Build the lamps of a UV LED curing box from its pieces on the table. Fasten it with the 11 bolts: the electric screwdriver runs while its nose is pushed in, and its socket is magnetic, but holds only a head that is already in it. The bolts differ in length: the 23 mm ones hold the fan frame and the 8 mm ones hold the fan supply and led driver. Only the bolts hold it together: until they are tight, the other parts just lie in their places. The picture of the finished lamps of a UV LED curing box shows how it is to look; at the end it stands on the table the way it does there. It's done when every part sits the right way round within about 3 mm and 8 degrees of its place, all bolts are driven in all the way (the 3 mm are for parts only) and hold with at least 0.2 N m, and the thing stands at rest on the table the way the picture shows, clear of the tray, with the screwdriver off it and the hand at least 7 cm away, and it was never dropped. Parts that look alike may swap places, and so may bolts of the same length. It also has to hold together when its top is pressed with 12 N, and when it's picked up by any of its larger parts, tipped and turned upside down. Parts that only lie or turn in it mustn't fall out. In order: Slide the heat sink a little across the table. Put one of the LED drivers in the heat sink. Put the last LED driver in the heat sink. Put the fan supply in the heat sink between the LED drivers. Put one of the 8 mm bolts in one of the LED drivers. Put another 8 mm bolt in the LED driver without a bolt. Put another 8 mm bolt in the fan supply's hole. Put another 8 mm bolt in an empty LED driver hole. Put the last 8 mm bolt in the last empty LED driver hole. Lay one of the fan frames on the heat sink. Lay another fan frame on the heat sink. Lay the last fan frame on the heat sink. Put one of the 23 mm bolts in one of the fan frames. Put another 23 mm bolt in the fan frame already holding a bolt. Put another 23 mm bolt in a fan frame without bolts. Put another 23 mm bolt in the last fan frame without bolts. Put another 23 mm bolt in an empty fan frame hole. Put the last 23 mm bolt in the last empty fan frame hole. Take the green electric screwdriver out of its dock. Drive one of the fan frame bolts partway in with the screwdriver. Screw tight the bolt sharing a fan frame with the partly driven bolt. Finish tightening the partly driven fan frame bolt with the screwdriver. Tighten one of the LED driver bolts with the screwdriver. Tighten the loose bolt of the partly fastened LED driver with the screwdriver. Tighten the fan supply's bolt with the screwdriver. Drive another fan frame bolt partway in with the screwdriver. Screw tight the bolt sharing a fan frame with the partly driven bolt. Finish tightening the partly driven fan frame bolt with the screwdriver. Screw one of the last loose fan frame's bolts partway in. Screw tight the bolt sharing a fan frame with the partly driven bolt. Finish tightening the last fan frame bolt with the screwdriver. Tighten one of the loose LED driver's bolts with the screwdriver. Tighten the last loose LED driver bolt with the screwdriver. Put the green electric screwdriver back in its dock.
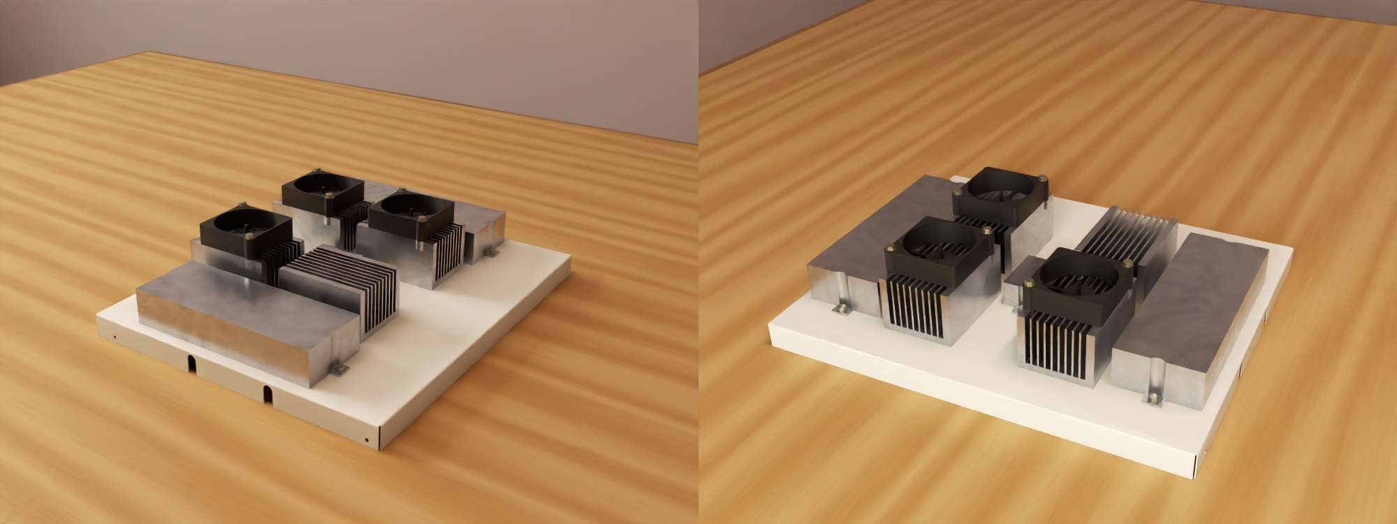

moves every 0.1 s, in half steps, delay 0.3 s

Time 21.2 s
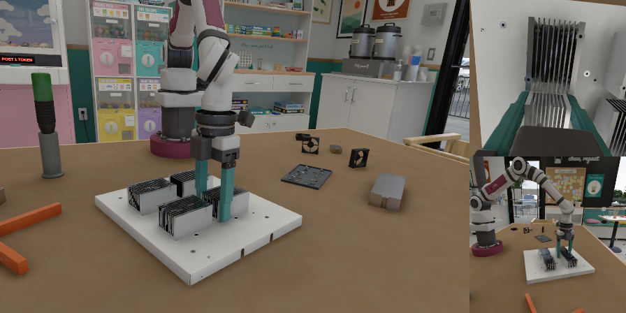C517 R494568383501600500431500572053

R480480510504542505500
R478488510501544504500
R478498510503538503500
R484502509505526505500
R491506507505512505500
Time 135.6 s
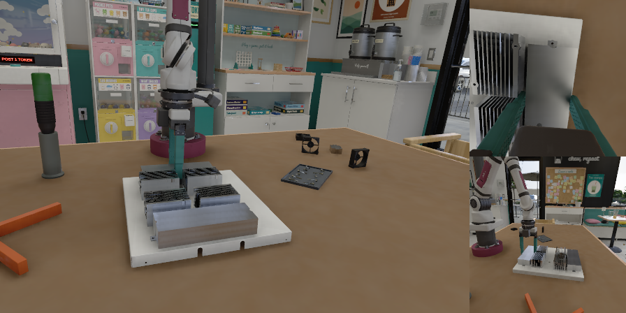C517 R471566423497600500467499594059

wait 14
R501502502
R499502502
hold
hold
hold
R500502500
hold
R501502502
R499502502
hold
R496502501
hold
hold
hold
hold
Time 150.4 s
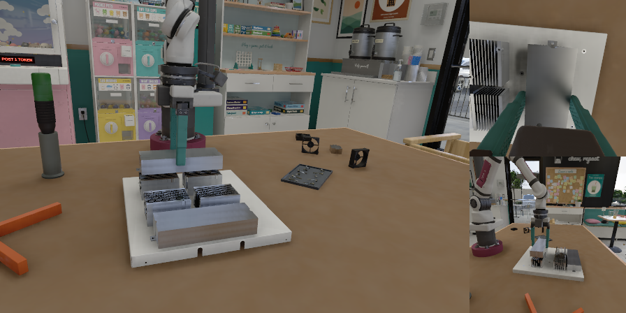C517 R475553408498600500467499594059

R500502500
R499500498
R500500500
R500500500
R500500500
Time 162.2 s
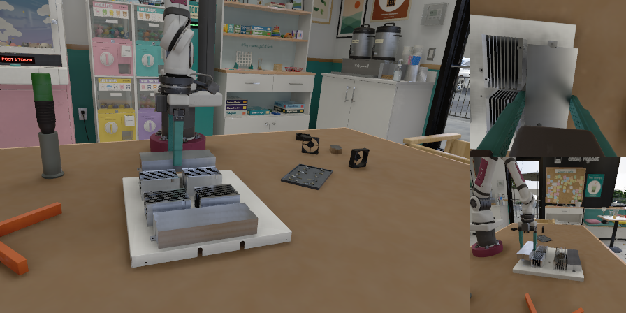C517 R471558423498600501467499594059

hold
R500498500
hold
R502498499
R502498499
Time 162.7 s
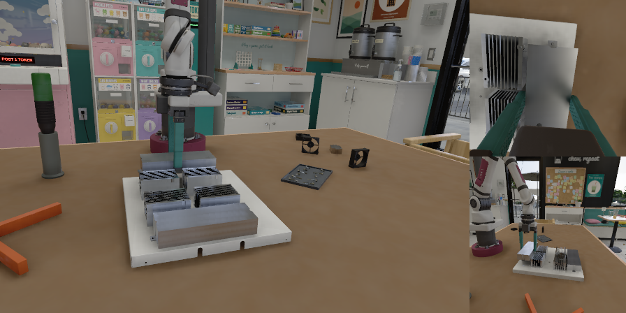C517 R471559423498600501467499594059

R500500500
R498502501
R499502502
R501502502
R500504500
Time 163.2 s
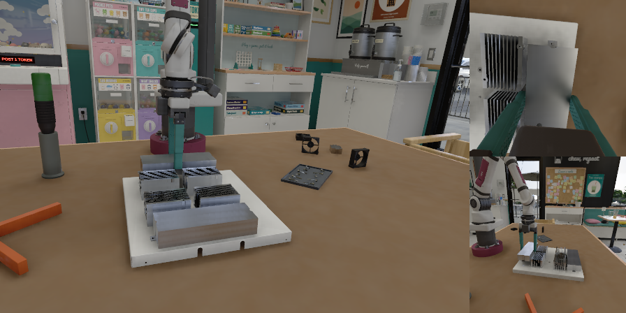C517 R471560423498600500467499594059

R499506498
R499508498
R498506501
R498506501
R498504501
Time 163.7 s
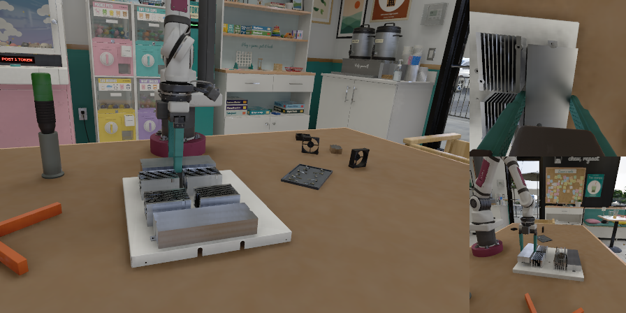C517 R471562423498600500467499594059

R499504502
R501502502
R500502500
R500500500
R500500500
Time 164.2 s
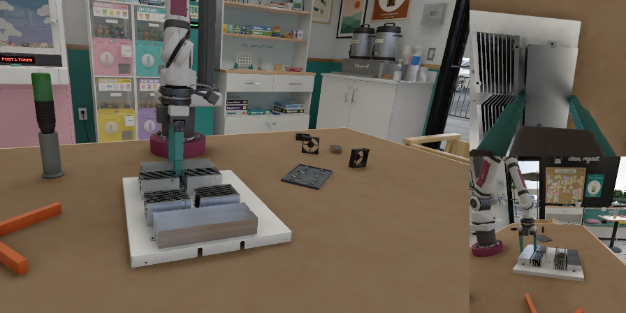C517 R471564423498600500467499594059

hold
R499498498
R499498498
R499500498
hold
R500500500
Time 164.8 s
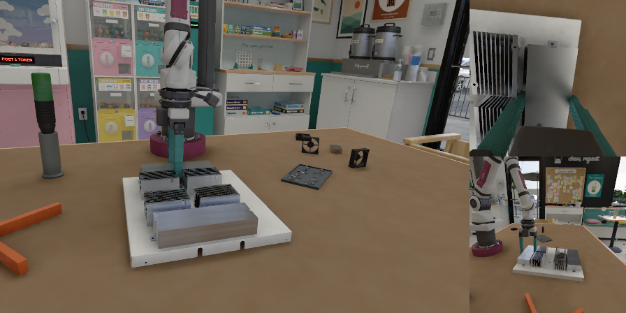C517 R471565423498600501467499594059

hold
hold
hold
hold
hold
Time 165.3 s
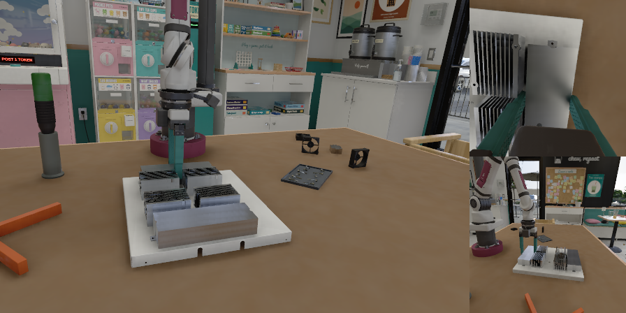C517 R471566423498600500467499594059

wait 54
R498502501500500500514
R498502501500500500505
hold
hold
hold
hold
R500494500
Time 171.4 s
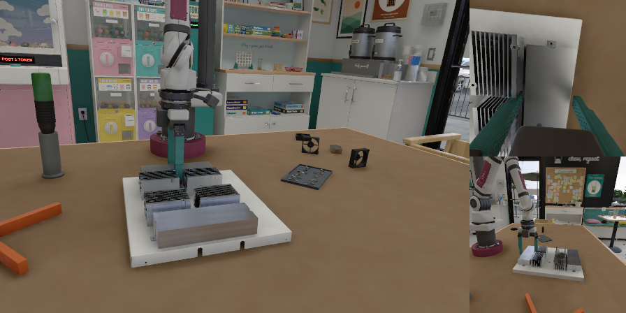C517 R471566423498600500466500594070

R501480502
R502464501
R504454499
R510448497500494500500
R527446501496482501500
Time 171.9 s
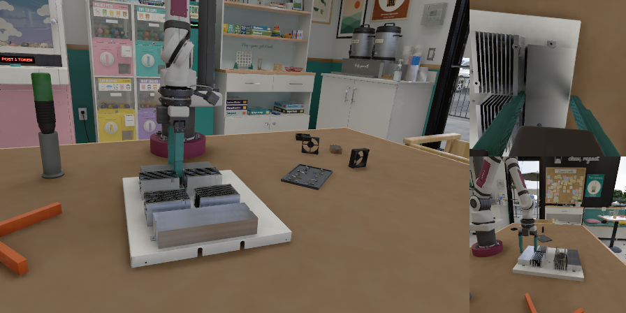C517 R471563423498600500467499594064

R547448505492468502509
R567454508488452501500
R582462512487442499500
R592468517485438500500
R596474522485436500500
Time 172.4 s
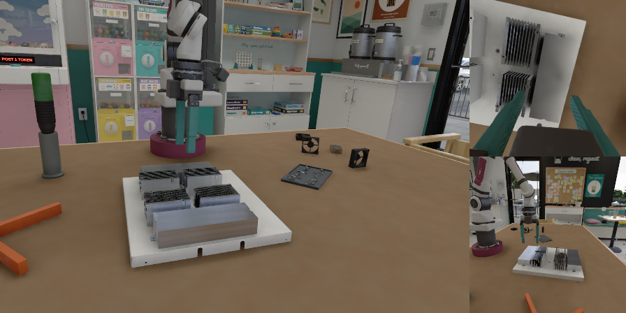C517 R480549424497600494448504585073

R597478526485436498500
R598484530487436498500
R594492538486438496500
R591496543486440496500
R590494547486440496500
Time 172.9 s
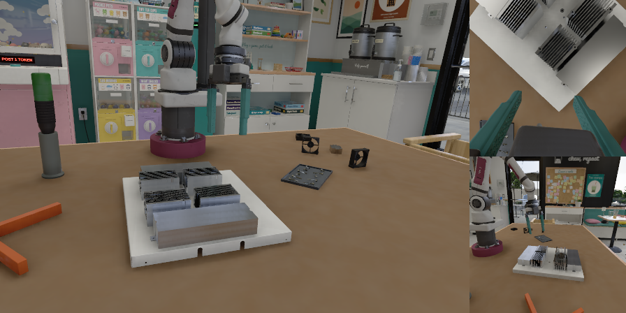C517 R501542429502598481413511549073

R590492551486440496500
R589498558486442496500
R588504562486444494500
R588508566486446494500
R582510568488446493500
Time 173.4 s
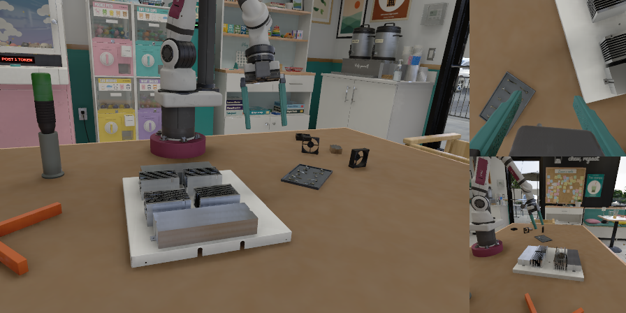C517 R523541440515595472401515497073

R580510575488448493500
R574512579488450495500
R572510583488450493500
R570510584490450493500
R569510588490452493500
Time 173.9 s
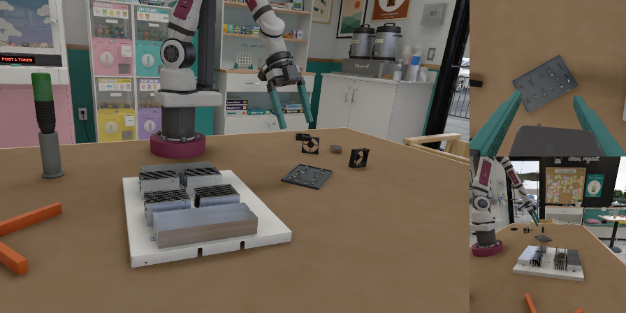C517 R546543459533589470416514447073

R568510591490454493500
R565510596490456493500
R559510597490458493500
R555516599490458493500
R551522598490458493500
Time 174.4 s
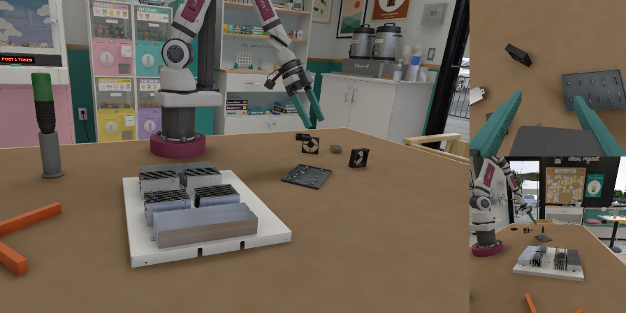C517 R561545478547585476442510419073

R546524595491462492500
R540522588493466491500
R537526579494472493500
R537528562496478495500
R533530543497484497500
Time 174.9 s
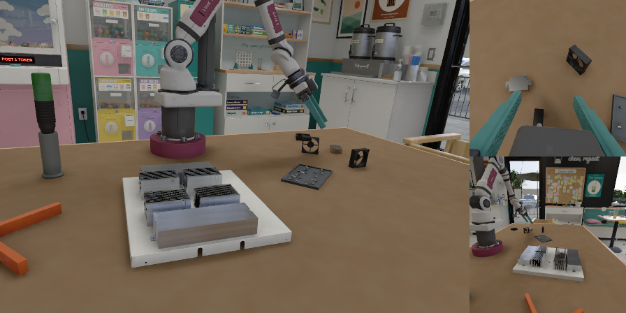C517 R574550502559579485472503404073

R526528524
R518522512501496498500
R512514505
hold
hold
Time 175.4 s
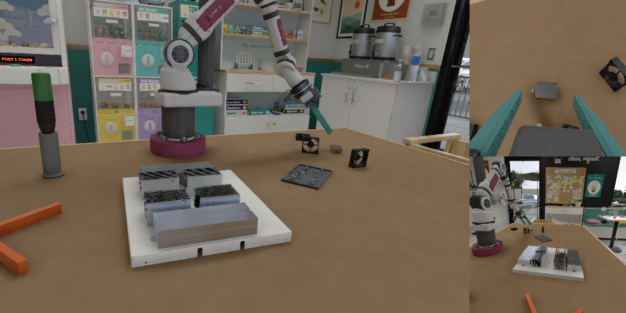C517 R582558513563577491485500401073

hold
hold
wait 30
R506506498
R511516495
R517532495500498500500
